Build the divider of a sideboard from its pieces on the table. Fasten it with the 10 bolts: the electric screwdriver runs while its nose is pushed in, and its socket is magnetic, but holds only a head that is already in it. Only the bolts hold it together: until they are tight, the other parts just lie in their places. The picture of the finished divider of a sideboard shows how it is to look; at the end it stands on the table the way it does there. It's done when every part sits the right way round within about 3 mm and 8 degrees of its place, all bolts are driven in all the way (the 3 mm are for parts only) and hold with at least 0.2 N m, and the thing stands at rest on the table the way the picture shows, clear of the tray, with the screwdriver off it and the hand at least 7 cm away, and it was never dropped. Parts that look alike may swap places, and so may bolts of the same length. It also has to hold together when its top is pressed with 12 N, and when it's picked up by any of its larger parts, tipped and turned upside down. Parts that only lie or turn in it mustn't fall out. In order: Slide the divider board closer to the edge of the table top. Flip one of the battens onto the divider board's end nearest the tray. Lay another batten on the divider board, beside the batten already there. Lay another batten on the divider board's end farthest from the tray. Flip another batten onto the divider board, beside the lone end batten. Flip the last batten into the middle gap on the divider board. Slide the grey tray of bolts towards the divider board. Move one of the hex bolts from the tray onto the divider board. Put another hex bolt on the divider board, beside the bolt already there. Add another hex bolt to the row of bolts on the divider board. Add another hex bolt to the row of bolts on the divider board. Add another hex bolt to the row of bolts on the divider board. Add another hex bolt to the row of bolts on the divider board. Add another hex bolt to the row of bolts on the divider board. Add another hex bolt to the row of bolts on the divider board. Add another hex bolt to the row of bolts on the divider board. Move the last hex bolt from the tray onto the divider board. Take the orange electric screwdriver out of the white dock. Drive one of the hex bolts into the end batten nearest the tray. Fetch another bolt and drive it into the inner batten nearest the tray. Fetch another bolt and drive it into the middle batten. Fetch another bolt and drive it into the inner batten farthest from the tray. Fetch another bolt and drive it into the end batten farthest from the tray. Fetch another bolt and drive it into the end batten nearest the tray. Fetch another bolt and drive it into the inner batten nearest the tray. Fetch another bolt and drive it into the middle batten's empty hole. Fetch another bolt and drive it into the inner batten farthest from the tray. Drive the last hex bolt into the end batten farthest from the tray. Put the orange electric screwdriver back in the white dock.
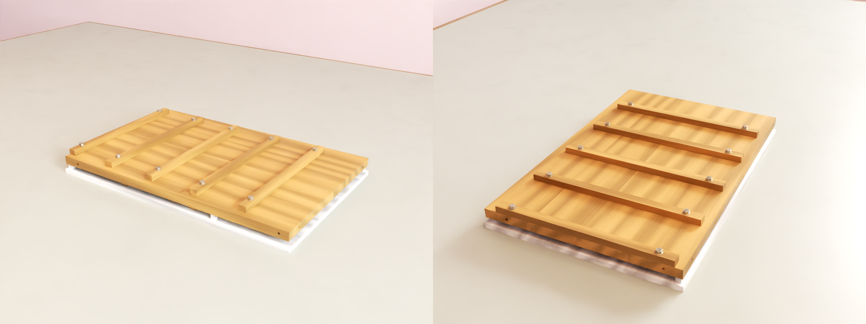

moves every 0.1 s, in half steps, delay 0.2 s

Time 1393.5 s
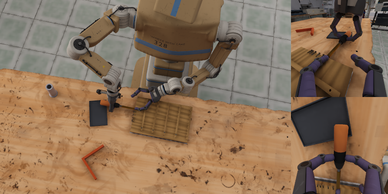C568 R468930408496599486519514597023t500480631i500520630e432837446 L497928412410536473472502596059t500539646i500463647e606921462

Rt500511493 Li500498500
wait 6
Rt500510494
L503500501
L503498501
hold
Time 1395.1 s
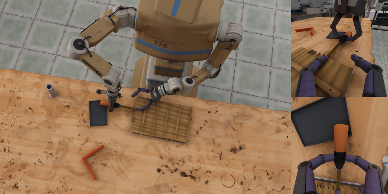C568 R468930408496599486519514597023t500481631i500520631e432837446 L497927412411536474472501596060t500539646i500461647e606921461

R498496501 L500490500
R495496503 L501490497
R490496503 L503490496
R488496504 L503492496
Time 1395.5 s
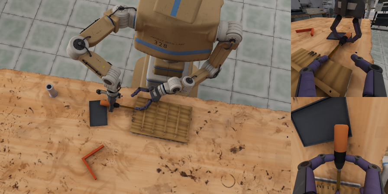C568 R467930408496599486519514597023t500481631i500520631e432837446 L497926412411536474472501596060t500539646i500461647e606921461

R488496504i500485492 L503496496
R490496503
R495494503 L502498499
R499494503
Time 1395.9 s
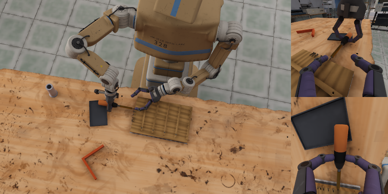C568 R465931409496599486519514597023t500481631i500520631e430837448 L497925411411536474472501596060t500539646i500462647e605921460

R501496502 L503496501
hold
hold
hold
hold
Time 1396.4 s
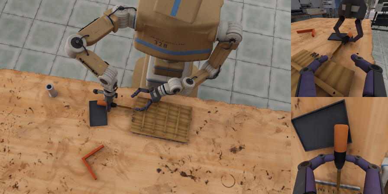C568 R464931409496599486519514597023t500481631i500520631e430837448 L497925411411536474472501596060t500539646i500462647e605921460

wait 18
Ri500484491
hold
hold
hold
hold
hold
hold
hold
hold
hold
hold
hold
hold
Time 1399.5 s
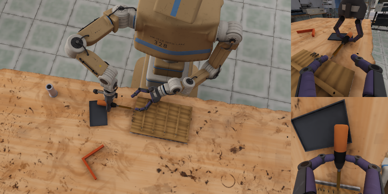C568 R464931409496599486519514597023t500481631i500520631e430837448 L497925411411536474472501596060t500539646i500462647e605921460

hold
hold
hold
hold
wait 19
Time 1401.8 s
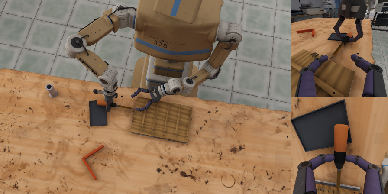C568 R464931409496599486519514597023t500481631i500520631e430837448 L497925411411536474472501596060t500539646i500462647e605921460

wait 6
R501494502
R500494504
R498492510
R497492517
R502492526
R506494533
R506496535e493494508
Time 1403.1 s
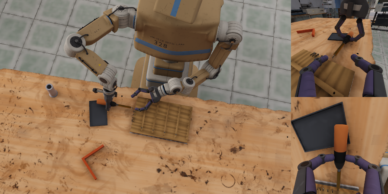C568 R463930411496599486519514597023t500481631i500520631e428837450 L497925411411536474472501596060t500539646i500462647e605921460

R507496537
R507496537
R507498532
R506496521
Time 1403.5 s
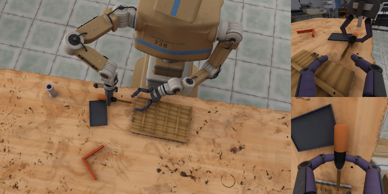C568 R464930418496599486519514597023t500481631i500520631e427836452 L497925411411536474472501596060t500539646i500462647e605920460

R505496513
R504496507
hold
hold
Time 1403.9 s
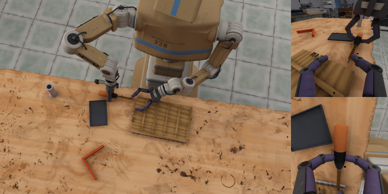C568 R465930423496599486519514597023t500481631i500520631e426836453 L497925411411536474472501596060t500539646i500462647e605920460

Rt500510495
hold
hold
R501498502
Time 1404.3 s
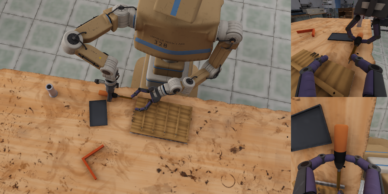C568 R465930423496599486519514597023t500481631i500520631e426836453 L497925411411536474472501596060t500539646i500462647e605920460

R501500502
R501504502499500498500
R501508502
R501508502
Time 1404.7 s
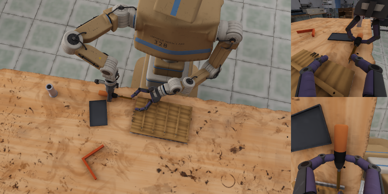C568 R465931423496599486519514597023t500481631i500520631e426837453 L497925411411536474472501596060t500539646i500462647e605920460

Ri500485491
R503498501
hold
Rt500510494
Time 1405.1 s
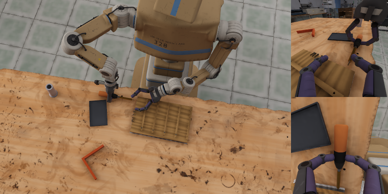C568 R465933423497599486519514597023t500481631i500520631e425838453 L497925411411536474472501596060t500539646i500462647e605920460

Ri500484491
hold
Ri500485492
Rt500505498i500493497
Rt500499500i500501500
Rt500497500i500503500
hold
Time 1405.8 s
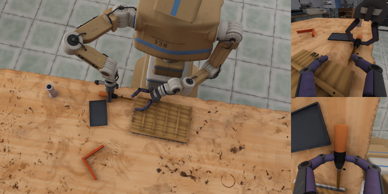C568 R465933423497599486519514597023t500480631i500520631e425839453 L497925411411536474472501596060t500539646i500462647e605920460

hold
Rt500497500i500502500
R502498504t500495499i500503500
Rt500496499i500503500
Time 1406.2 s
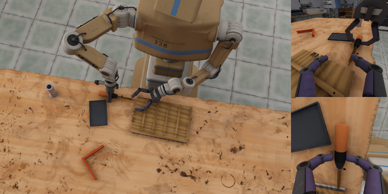C568 R465933423497599486519514597028t500478631i500523631e425839453 L497925411411536474472501596060t500539646i500462647e605920460

hold
hold
hold
hold
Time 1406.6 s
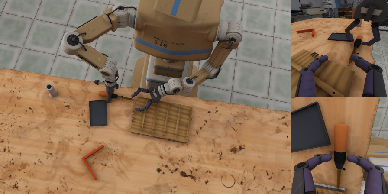C568 R465933423497599486519514597036t500473630i500526631e425839453 L497925411411536474472501596060t500539646i500462647e605920460

hold
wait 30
R501498502503500501500
R501500502509500500500
R503504501514502497500
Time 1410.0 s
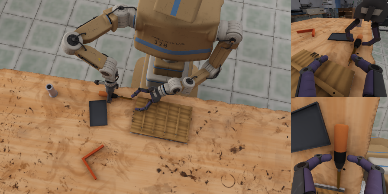C568 R465933423497599486519514597036t500473630i500526631e425839453 L497925411411536474472501596060t500539646i500462647e605920460

R503504501518502495500
R501502502516500496500
hold
hold
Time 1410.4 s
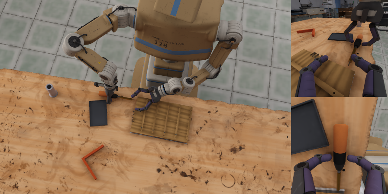C568 R465934423499600497520503598036t500473630i500526631e426839451 L497925411411536474472501596060t500539646i500462647e605920460

hold
Rt500502500i500499500
hold
Rt500503499i500498499
Rt500506498i500492497
Rt500511496i500485493
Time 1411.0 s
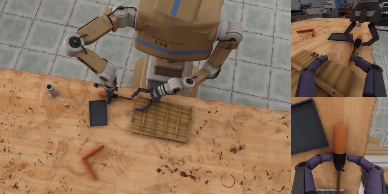C568 R465934423500600499520501598034t500475630i500525631e427839451 L497925411411536474472501596060t500539646i500462647e605920460

Rt500514494i500480490
Rt500509496i500487494
Rt500507497i500490496
Rt500509496i500486494
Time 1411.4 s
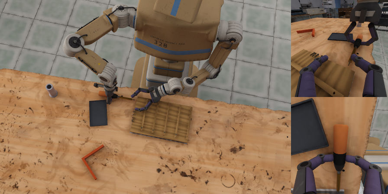C568 R465934423500600499520501598024t500480629i500520629e427839451 L497925411411536474472501596060t500539646i500462647e605920460

Rt500512494i500482491
Rt500514493i500480490
hold
hold
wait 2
